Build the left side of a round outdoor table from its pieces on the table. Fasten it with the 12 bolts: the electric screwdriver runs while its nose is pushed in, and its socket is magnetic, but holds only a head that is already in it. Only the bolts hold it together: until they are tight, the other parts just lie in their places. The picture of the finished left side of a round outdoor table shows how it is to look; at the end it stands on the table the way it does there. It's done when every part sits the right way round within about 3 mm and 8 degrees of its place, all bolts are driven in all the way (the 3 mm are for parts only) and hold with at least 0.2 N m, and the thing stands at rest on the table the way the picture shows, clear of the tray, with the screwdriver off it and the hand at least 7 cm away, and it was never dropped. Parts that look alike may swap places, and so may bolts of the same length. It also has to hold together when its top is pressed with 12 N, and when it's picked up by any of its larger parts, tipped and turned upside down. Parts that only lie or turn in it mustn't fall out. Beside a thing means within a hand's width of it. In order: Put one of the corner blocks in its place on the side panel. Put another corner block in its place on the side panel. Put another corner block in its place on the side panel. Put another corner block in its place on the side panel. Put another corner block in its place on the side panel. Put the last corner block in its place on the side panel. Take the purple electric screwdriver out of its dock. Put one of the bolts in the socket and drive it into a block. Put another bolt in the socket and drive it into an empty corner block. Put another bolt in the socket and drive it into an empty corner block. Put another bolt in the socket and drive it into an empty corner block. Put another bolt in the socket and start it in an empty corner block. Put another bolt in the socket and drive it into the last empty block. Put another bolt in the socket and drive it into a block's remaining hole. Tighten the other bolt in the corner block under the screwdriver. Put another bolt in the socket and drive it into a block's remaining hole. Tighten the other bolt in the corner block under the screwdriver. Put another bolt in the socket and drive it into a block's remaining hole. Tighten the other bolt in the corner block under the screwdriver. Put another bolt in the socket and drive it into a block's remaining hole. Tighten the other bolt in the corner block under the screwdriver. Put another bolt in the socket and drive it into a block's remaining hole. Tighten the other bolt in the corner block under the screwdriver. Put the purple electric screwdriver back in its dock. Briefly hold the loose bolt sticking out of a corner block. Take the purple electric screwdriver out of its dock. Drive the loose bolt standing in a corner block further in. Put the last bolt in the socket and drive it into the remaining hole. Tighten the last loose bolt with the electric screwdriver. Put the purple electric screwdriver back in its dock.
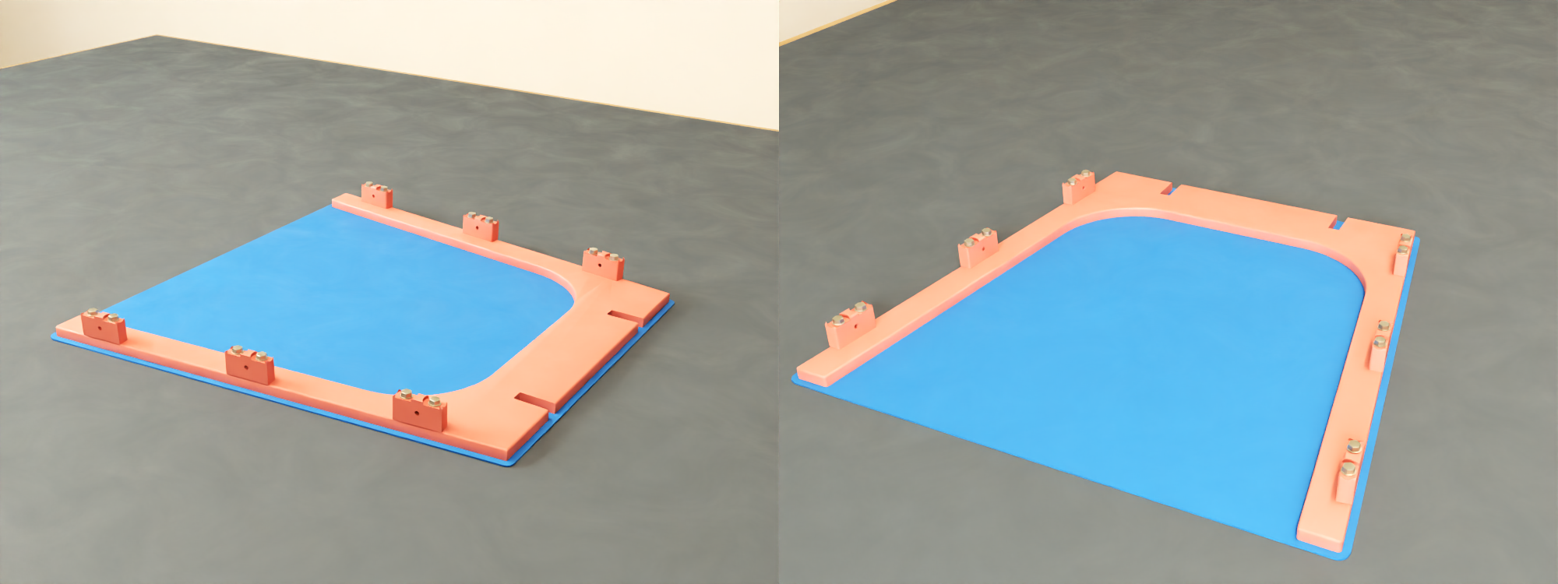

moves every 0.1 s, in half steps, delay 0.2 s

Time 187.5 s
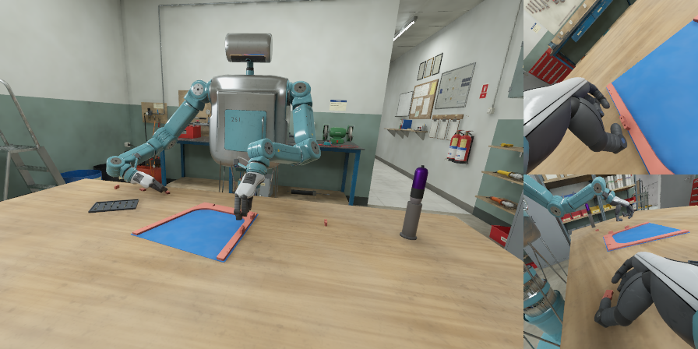C513 R397584500564557551563499422020t517522607i517571608m506543574e379533552 L489574413498600499525501597021t517479606i517428608m506456574e547533490

R503508501
hold
hold
R500500500
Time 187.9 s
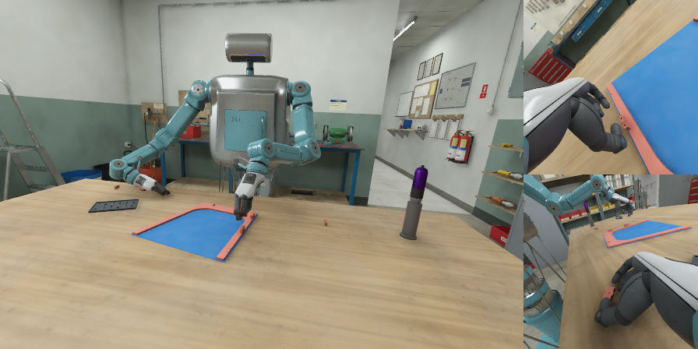C513 R398586501564557551562499422020t517522607i517571608m506543574e379534552 L489574414498600499525501597021t517479606i517428608m506456574e547533490

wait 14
R500502500
R500506500
R500510500
R500512500
R501510502
R500500500
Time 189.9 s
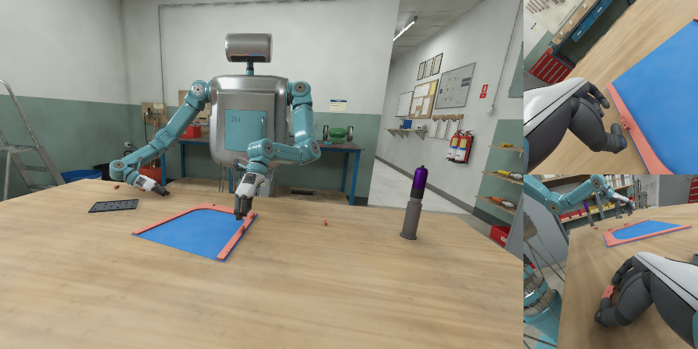C513 R398587501564557551562499422020t517522607i517571608m506543574e380534551 L489574414498600499525501597021t517479606i517428608m506456574e547533490

hold
hold
hold
hold
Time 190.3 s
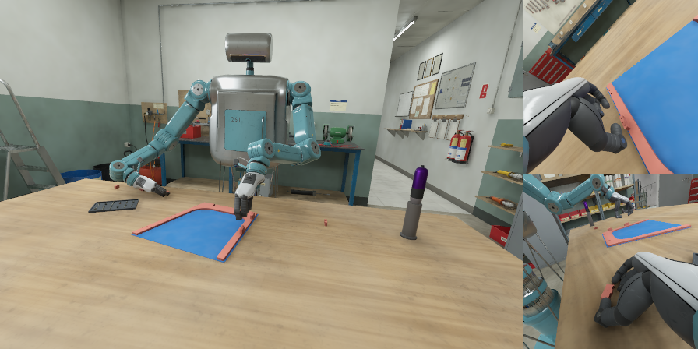C513 R398587501564558551562499422020t517522607i517571608m506543574e380534551 L489574414498600499525501597021t517479606i517428608m506456574e547533490

Rm500501500
hold
Rt500501500i500499500
Rt500505500i501495500
hold
Ri500495500
Rt500502500i500495500
Rt500500499i500497499
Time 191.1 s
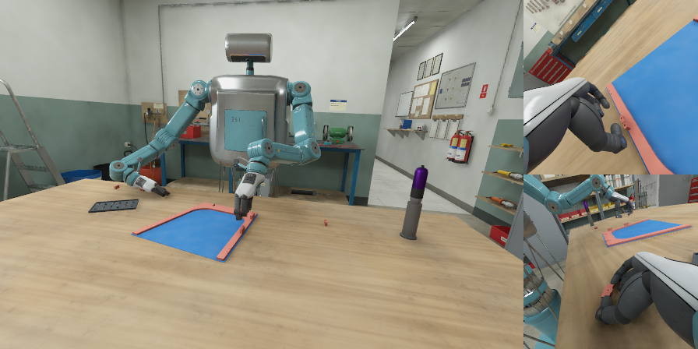C513 R398587501564557551562499422014t517526607i517567608m506544574e380534551 L489574414498600499525501597021t517479606i517428608m506456574e547533490

Rt500505497i501493496m500500497
Rt500511495i502488493
Rt501513495m500500497
R501502502t501515495i503486494m500500497
Rm500500497
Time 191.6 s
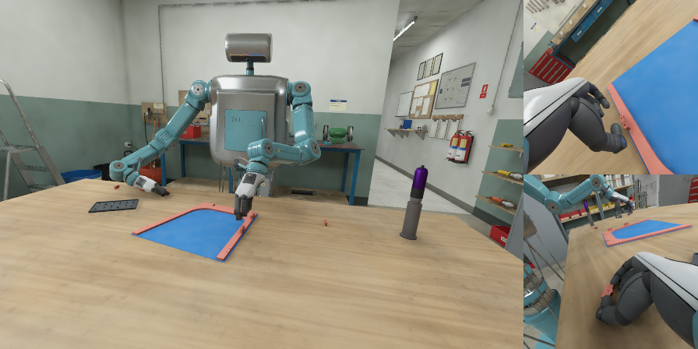C513 R398587501564557551562499422014t517526606i517566607m506544572e380534551 L489574414498600499525501597021t517479606i517428608m506456574e547533490

Rt501514494m500500497
Rm500500497
Rm500500497
Ri501485493m500500497
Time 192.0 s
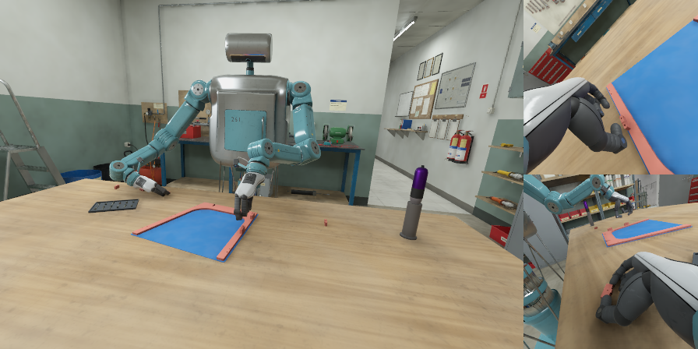C513 R398587501564558551562499422013t518527607i519565608m506544568e380534551 L489574414498600499525501597021t517479606i517428608m506456574e547533490

Rm500500497
Rm500500497
R500502500m500501498
hold
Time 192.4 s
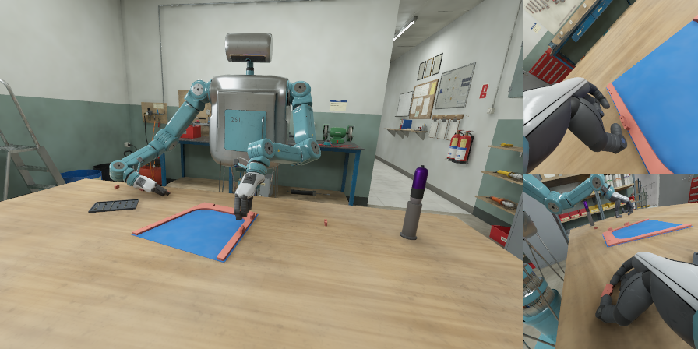C513 R398587501564557551563499422013t518527607i517566608m506544565e380534551 L489574414498600499525502597021t517479606i517428608m506456574e547533490

hold
Re510508498
R500500500
R500498500498500501500
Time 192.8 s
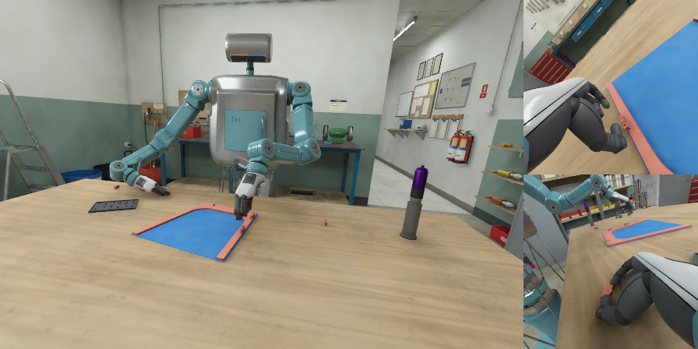C513 R398587501564557551563499422014t518527607i517566608m506545563e380535551 L489574414498600499525501597021t517479606i517428608m506456574e547533490

R498496501495500504500t500514493
R500490500492500508500
R500488500489500514500
R501488502483500521500i503485492
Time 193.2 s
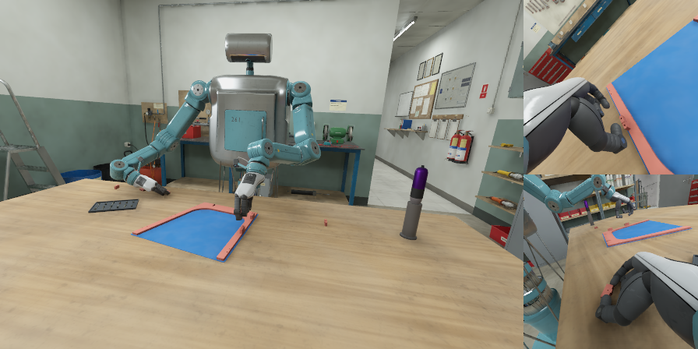C513 R398587501562561549563499422014t518527607i517565608m506545563e381535553 L489574414498600499525501597021t517479606i517428608m506456574e547533490

R503488501478500525500
R503490501475500527500
R503492501475500527500
R503494501475498528500
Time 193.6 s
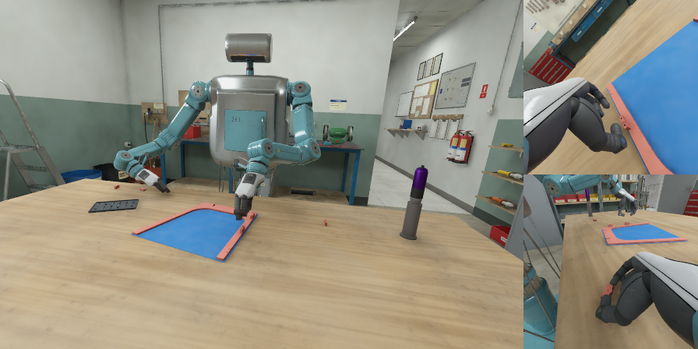C513 R398585500550578539563498422014t518527607i517565608m506545563e380534564 L489574414498600499525501597021t517479606i517428608m506456574e547533490

R503494501475498528500
R501496502475500527500
R501496502475500527500
R503496503475498528500t499514493
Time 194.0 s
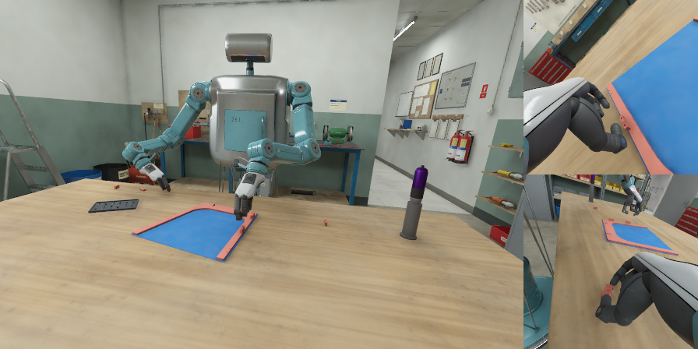C513 R398584500531592523564497423014t518527607i517565608m506545563e381533574 L489574413498600499525501597021t517479606i517428608m506456574e547533490

R503498503475498528500
R503498503475500528500
R503500503475500528500
R501500502475498528500
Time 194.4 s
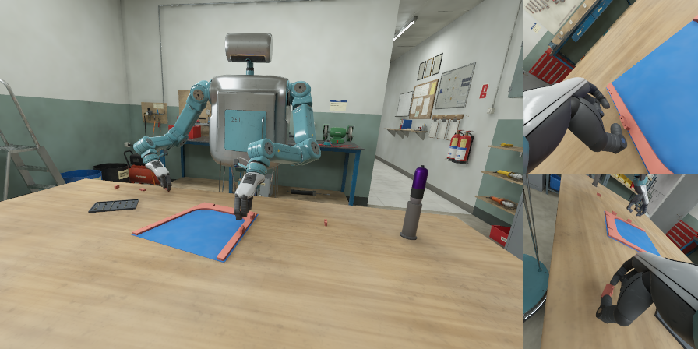C513 R398584500510599505565497424014t517527607i517566608m506545563e384532583 L489574414498600499525501597021t517479606i517428608m506456574e547533490

R501500502475498528500
R503502503475500528500
R503502503475500528500e544502540
R503502503475498528500
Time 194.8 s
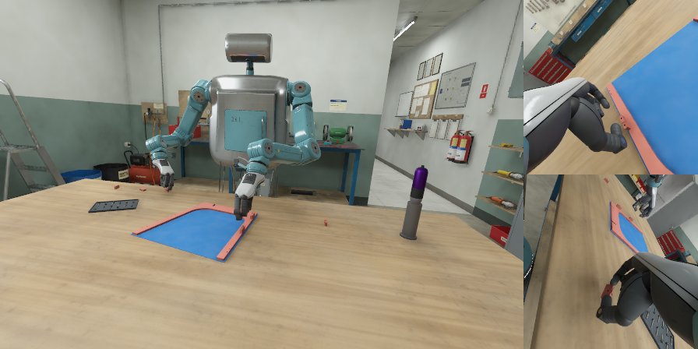C513 R397584500489599487566498425014t517527607i517566608m506545563e390532592 L489574413498600499525501597021t517479606i517428608m506456574e547533490

R503504503475498528500
R503506503475498528500
R503506503475500527500
R503506503478500525500
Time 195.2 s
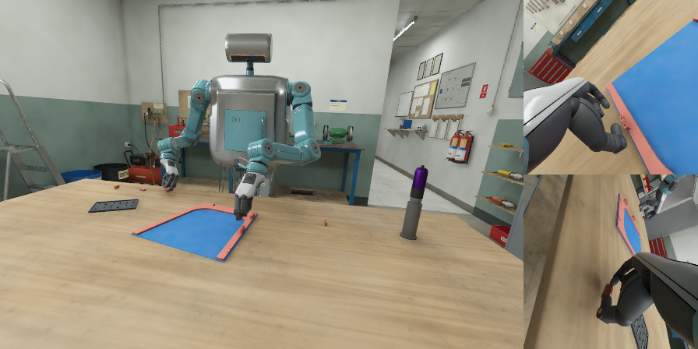C513 R397585499469590470568498427014t517527607i517566608m506545563e400531600 L489574414498600499525501597021t517479606i517428608m506456574e547533490

R503506501483500521500
R503506501487500515500
R501504502491500510500
R500502500
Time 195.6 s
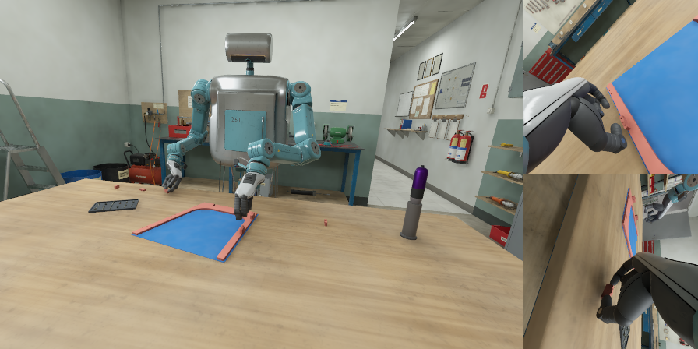C513 R397585499456580458568499427014t517527607i517566608m506545563e407530605 L489574414498600499525501597021t517479606i517428608m506456574e547533490

hold
hold
hold
hold
hold
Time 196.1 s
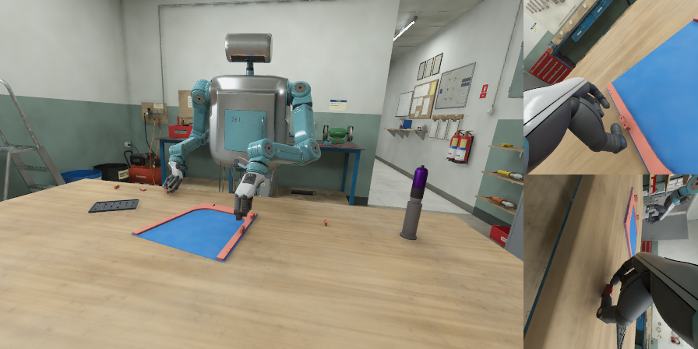C513 R397585499455578457568499427014t517527607i517566608m506545563e408530605 L489574414498600499525501597021t517479606i517428608m506456574e547533490

R500502500
R500504500
R500504500
R498504501
R498506501
R500500500
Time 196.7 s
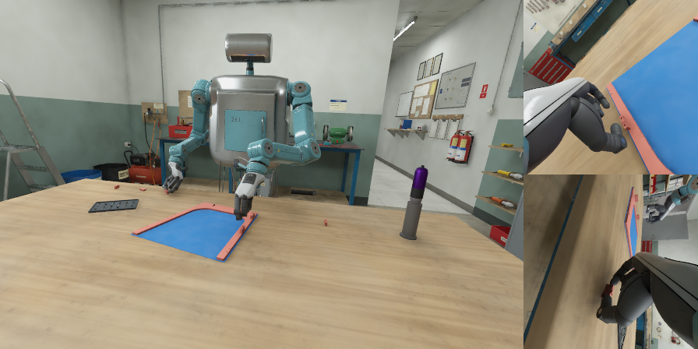C513 R397586499455578457568499427014t517527607i517566608m506545563e408530605 L489574414498600499525501597021t517479606i517428608m506456574e547533490

hold
hold
hold
hold
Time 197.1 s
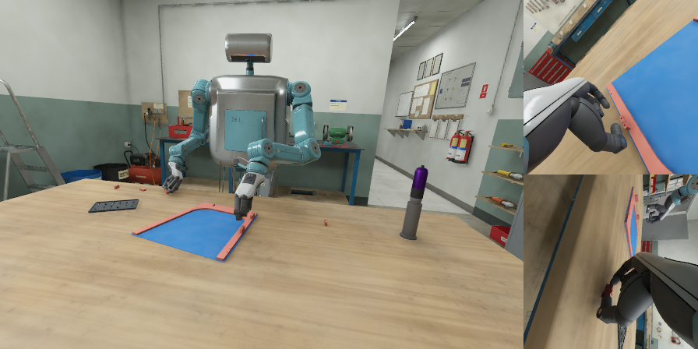C513 R397586499455578457568499427014t517527607i517566608m506545563e408530605 L489574413498600499525501597021t517479606i517428608m506456574e547533490

hold
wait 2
Rt501509497i502491496
Rt500501499i500498499
Rt500499500i500501500
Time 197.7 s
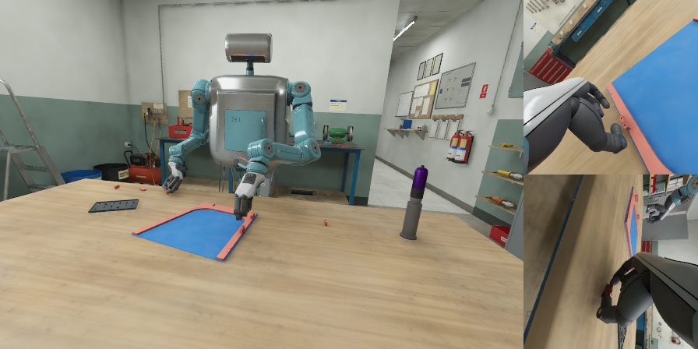C513 R397586499455578457568499427014t517527607i518566608m506545563e408530605 L489574414498600499525501597021t517479606i517428608m506456574e547533490

Rt500498500i500502500
Rt500497500i500503500
Rt499496500i499505500m500499502
Rt500495500i499506500m500499505
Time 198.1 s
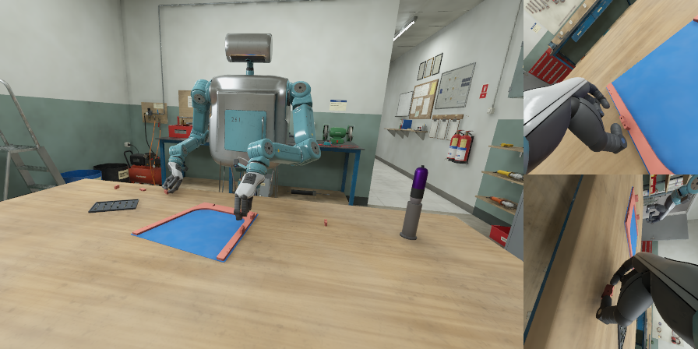C513 R397586499455578457568499427017t517525607i518567608m506545563e408530605 L489574414498600499525501597021t517479606i517428608m506456574e547533490

Ri499505499m500500506
Rm500500506
Rt500500499m500500506
Rm500499505
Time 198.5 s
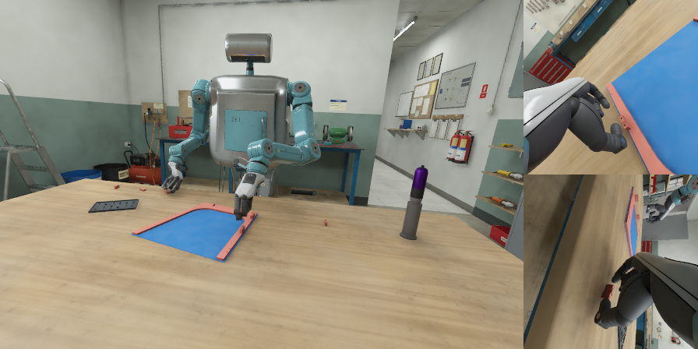C513 R397586499455578457568499427024t517520607i517573608m506545569e408530605 L489574414498600499525501597021t517479606i517428608m506456574e547533490

hold
hold
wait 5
R501498502501500497500
R499496503504500494500
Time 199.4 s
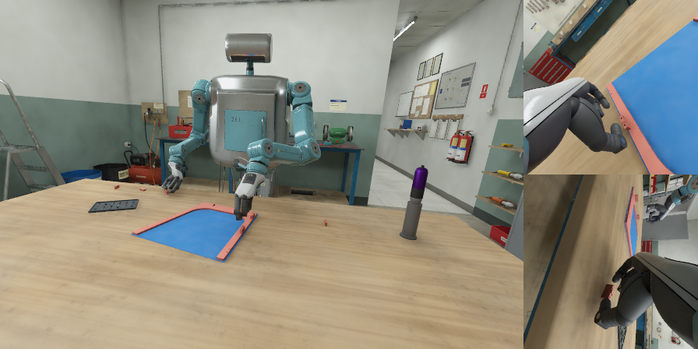C513 R397586499455578457568499427023t517521606i516574607m506544574e408530605 L489574414498600499525501597021t517479606i517428608m506456574e547533490

R498496501509498490500
R498494496513500485500
R498496496518500481500
R498496496523500477500
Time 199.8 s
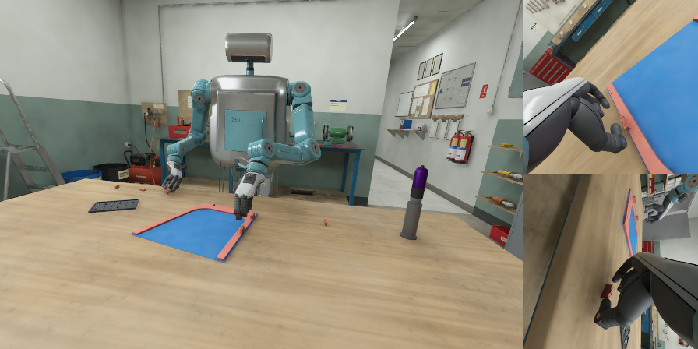C513 R397585499461583461568498427023t517521606i516574607m506544574e404530604 L489574414498600499525501597021t517479606i517428608m506456574e547533490

R497498499525500473500
R497498497525500472500
R497498497523500472500
R497500497524500474500
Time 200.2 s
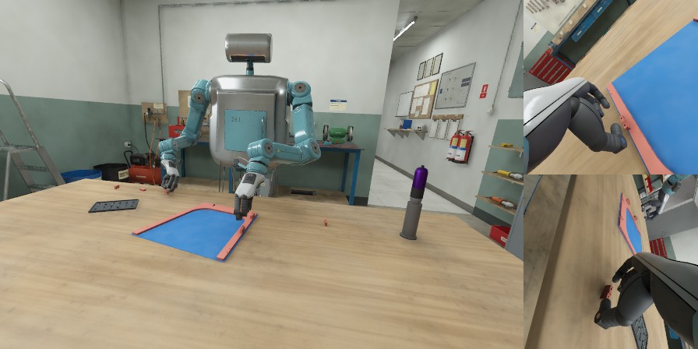C513 R397585500477595477568498427023t517521606i516574607m506544574e394531597 L489574414498600499525501597021t517479606i517428608m506456574e547533490

R497502497525500473500e466504458
R498502496525500473500
R499502498525500472500
R497502499523500472500
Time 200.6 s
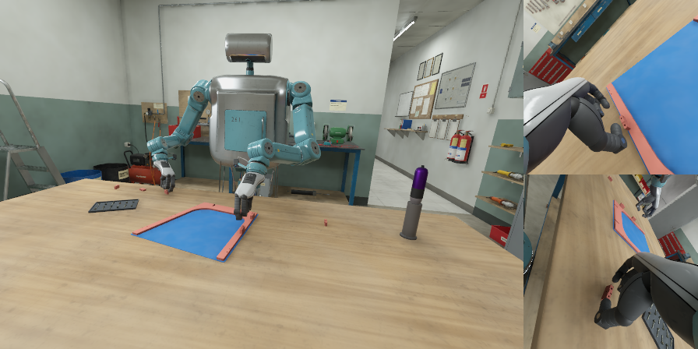C513 R397586500497600495568498426023t517521606i516574607m506544574e386531588 L489574413498600499525502597021t517479606i517428608m506456574e547533490

R497502499524500474500
R497502499524500474500
R498502496523500477500
R498502496519500478500
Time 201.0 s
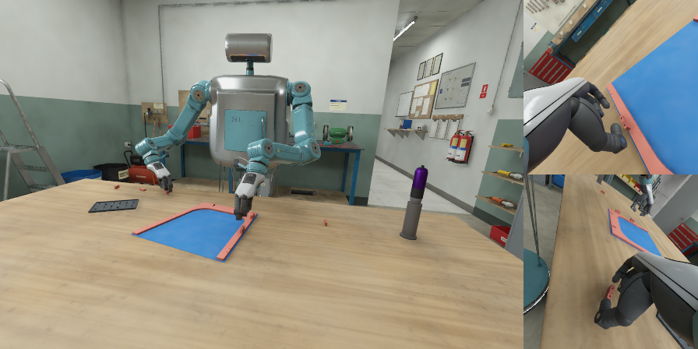C513 R398586500517598512567498426023t517521606i516574607m506544574e381532580 L489574414498600499525501597021t517479606i517428608m506456574e547533490

R500502500515500485500
R500502500509500490500
R500502500505500496500
hold
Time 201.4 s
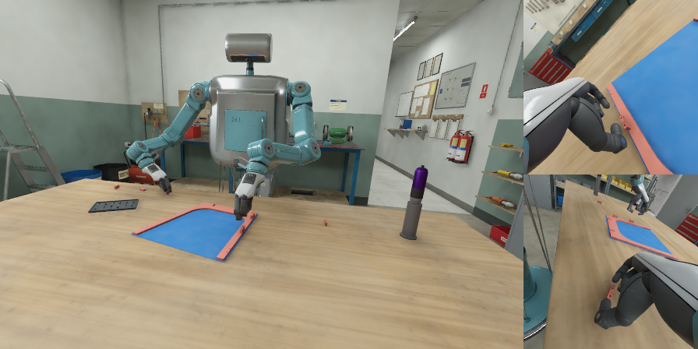C513 R398586500528593523567498426023t517521606i516574607m506544574e379532574 L489574414498600499525501597021t517479606i517428608m506456574e547533490

hold
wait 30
R498504501500498500500
R496506500500496500500
R496508500500496500500
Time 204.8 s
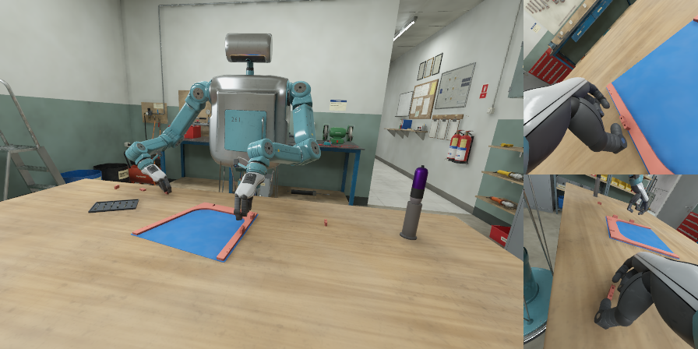C513 R398586500529593523567498426023t517521606i516574607m506544574e379532573 L489574414498600499525501597021t517479606i517428608m506456574e547533490

R497506499500496500500
R499504498
hold
hold
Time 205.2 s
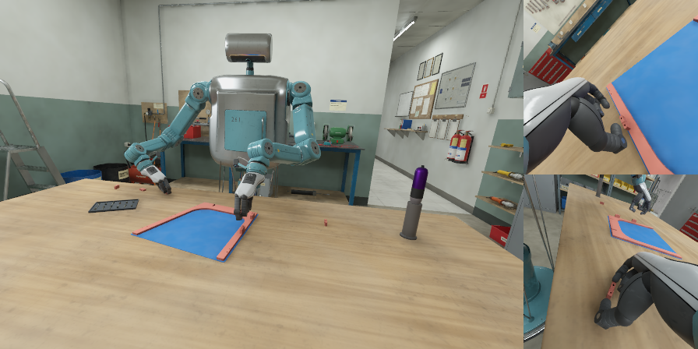C513 R397588500528593524569498428023t517521606i516574607m506544574e379532572 L489574414498600499525501597021t517479606i517428608m506456574e547533490

Rt500503500i500497500
Rt501509500i501491500
Rt501507500i501496500
Rt500502499i500499499m500500499
Rt500502499i500498499m500500497
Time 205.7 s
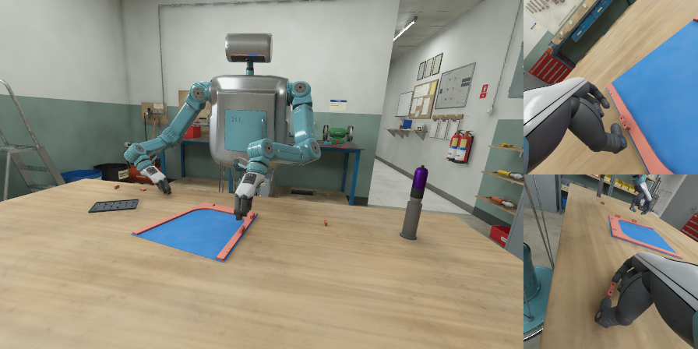C513 R397588500528593524569498428016t517525606i517569608m506544574e379532572 L489574414498600499525501597021t517479606i517428608m506456574e547533490

Rt500503499i501496498
Rm500500497
Rt501505499i501495499m500500497
Rm500500497
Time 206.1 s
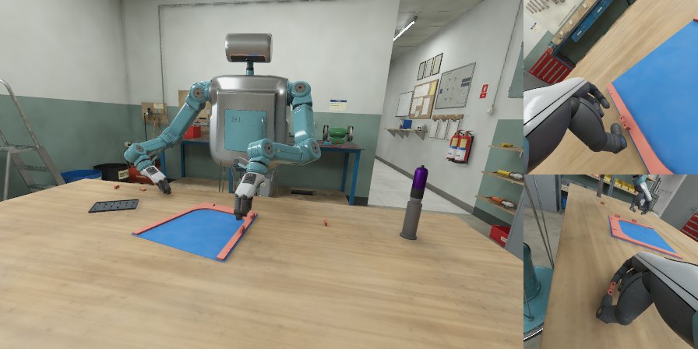C513 R397588500528593524569498428013t517527606i517568607m506544571e379532572 L489574414498600499525501597021t517479606i517428608m506456574e547533490

Rm500500497
Rt500505498m500500497
Ri501495498m500500497
Rm500500497
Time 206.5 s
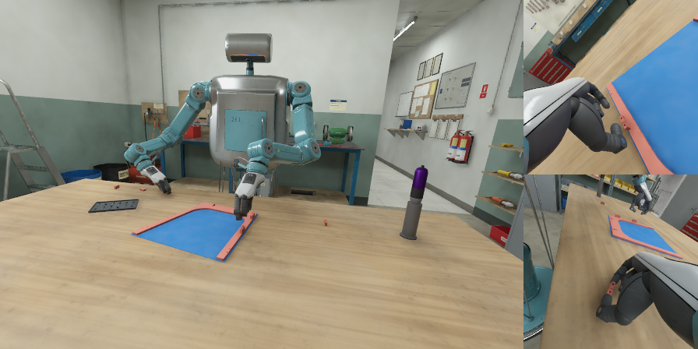C513 R397588500528593524569498428013t518528606i518568607m506544568e379532572 L489574414498600499525501597021t517479606i517428608m506456574e547533490

Rm500500497
Rm500501498
hold
Rm500501499
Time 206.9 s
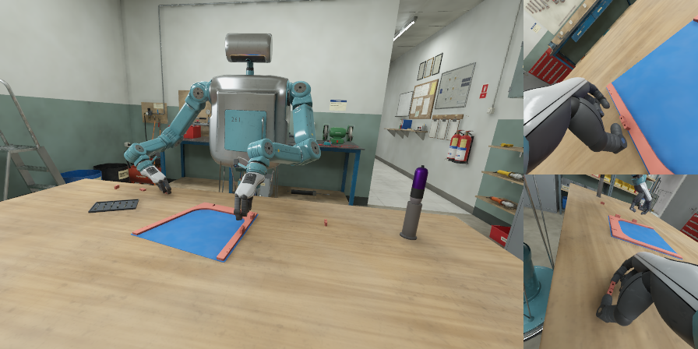C513 R397588500528593524569498428013t517528606i518567607m506545563e379532572 L489574414498600499525501597021t517479606i517428608m506456574e547533490

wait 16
R500498500
R500494500
R499486498i500495499
R499480494500502500500
R501474487500506500500
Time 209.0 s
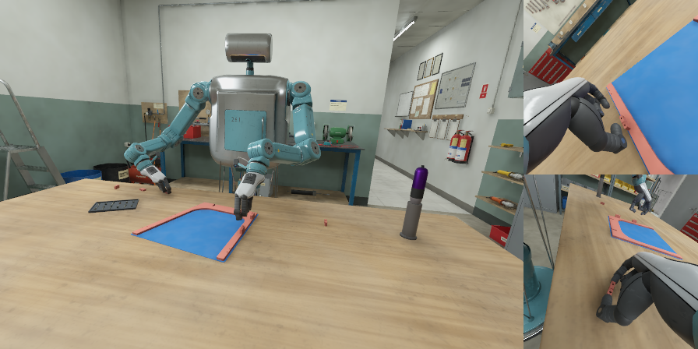C513 R397587500528593524569498428014t517528606i518567607m506545563e379532572 L489574414498600499525501597021t517479606i517428608m506456574e547533490

R505468472499514498500
R507468457497520499500
R509474441498528501500
R510482430500532500500t501505498
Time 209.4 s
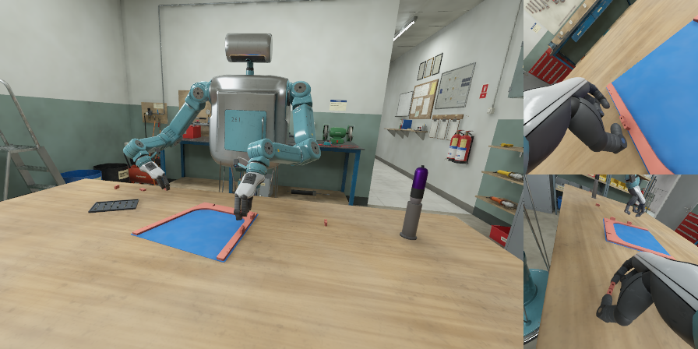C513 R398581496530593522564497423014t517528606i517568608m506545563e378532571 L489574414498600499525501597021t517479606i517428608m506456574e547533490

R514490424500534500500
R513494422500536500500t501506498i501494498
R512496423498536501500e531524460
R511498421498536501500t500506498
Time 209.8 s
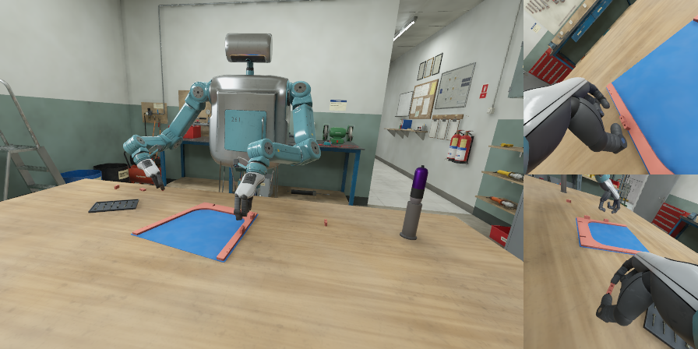C513 R400578480534593514544498410013t518528606i517567608m506545563e382536563 L489574413498600499525501597021t517479606i517428608m506456574e547533490

R513502422498536501500
R513500422498536501500
R513500420498536501500
R513500420498536501500
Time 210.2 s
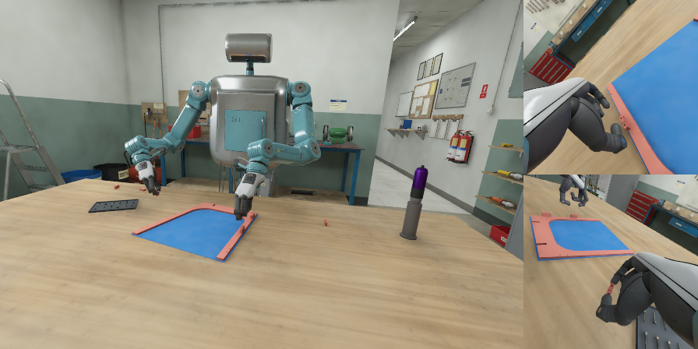C513 R403578463536593505519498402013t518528606i517567608m506545563e389540553 L489574413498600499525501597021t517479606i517428608m506456574e547533490

R515500421498536501500
R515500421498536501500
R513502422500536500500
R514504424500536500500
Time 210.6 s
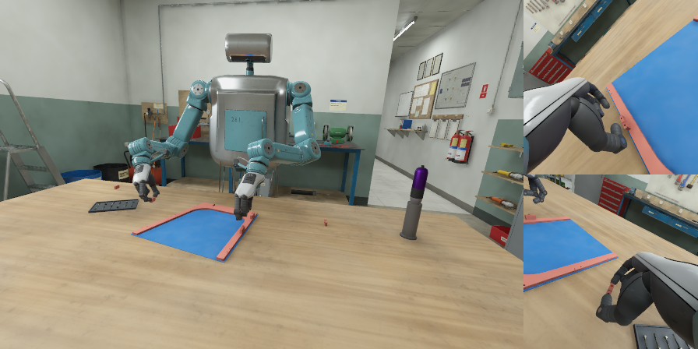C513 R406577445537593494492497400013t518528606i517567608m506545563e397542541 L489574414498600499525501597021t517479606i517428608m506456574e547533490

R516504423498536501500e538492444
R518506427499536503500e524486446
R514508437499530503500e515482450
R510510449498524501500e513484459
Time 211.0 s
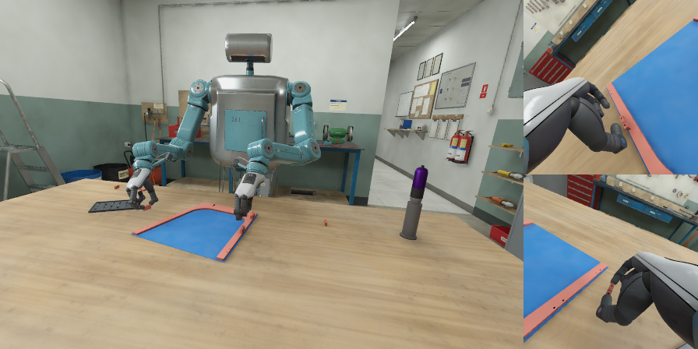C513 R409578428534593485466497406013t518528606i517567608m506545563e405540529 L489574413498600499525502597021t517479606i517428608m506456574e547533490

R508506464500518500500
R504504479500510500500e506492480
hold
hold
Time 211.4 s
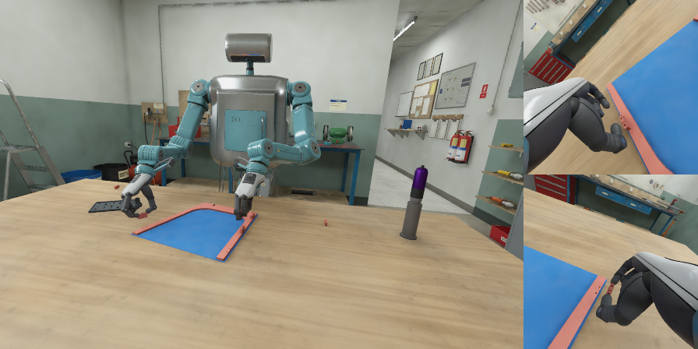C513 R411580418531593480451497413013t518528606i517567608m506545563e408538522 L489574414498600499525501597021t517479606i517428608m506456574e547533490

hold
hold
hold
hold
hold
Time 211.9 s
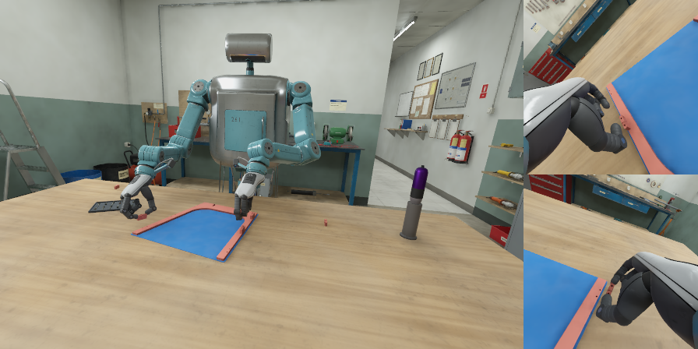C513 R411580417531593479451497413013t518528606i517567608m506545563e407538522 L489574414498600499525501597021t517479606i517428608m506456574e547533490

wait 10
Rt499506498
hold
hold
R503504497
R508506492e492494492
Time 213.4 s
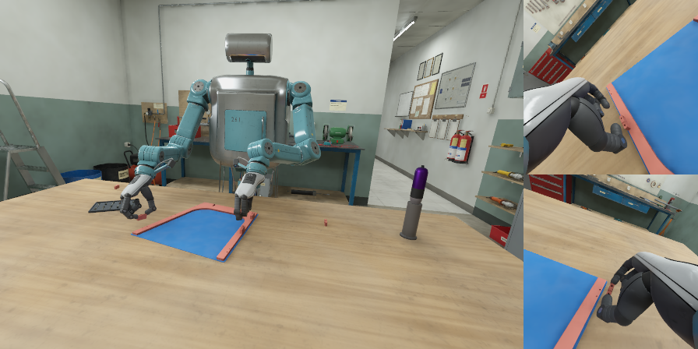C513 R411580417531593479451497413013t517528607i517567608m506545563e407538522 L489574414498600499525501597021t517479606i517428608m506456574e547533490

R512510488498496501500
R511514486498494501500t501506498e492490488
R512516488
R506514493500498500500e492492492
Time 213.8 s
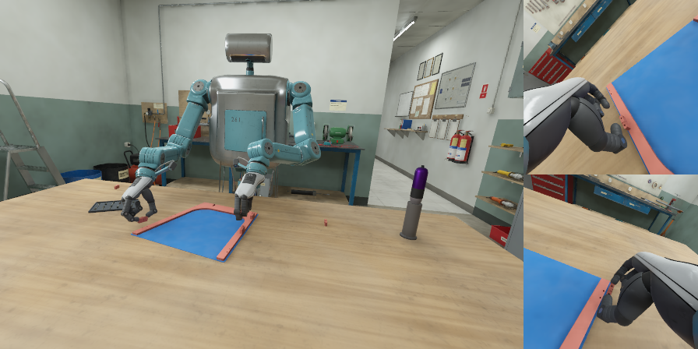C513 R413582415531593479453496412013t517528607i517567608m506545563e406536520 L489574414498600499525501597021t517479606i517428608m506456574e547533490

R503510497
R497506499e488496499
R500504500
hold
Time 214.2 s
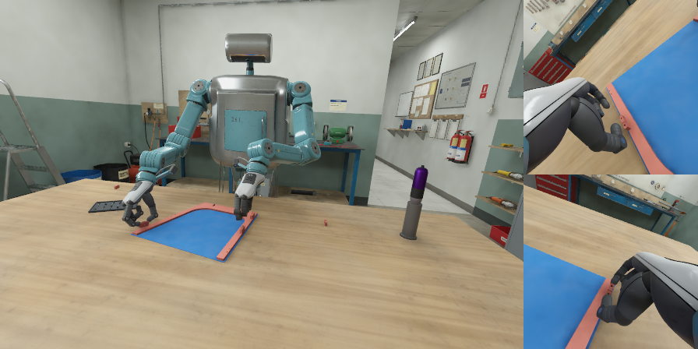C513 R414584414531593479454496412013t517528607i517567608m506545563e405535518 L489574414498600499525501597021t517479606i517428608m506456574e547533490

hold
hold
hold
hold
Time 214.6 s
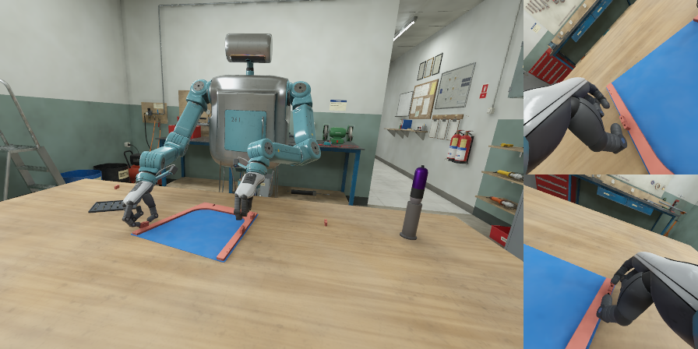C513 R414584414531593479454496412013t517528607i517567608m506545563e404535518 L489574414498600499525502597021t517479606i517428608m506456574e547533490

hold
hold
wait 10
R502504499
hold
